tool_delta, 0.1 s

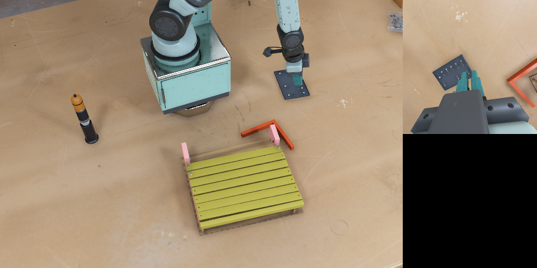R 282 1107 1099, 24 97 7, -17 11 -98, 11. Camera 1219, -4 78 62, 100 5 0

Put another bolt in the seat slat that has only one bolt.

R491459520499502477500
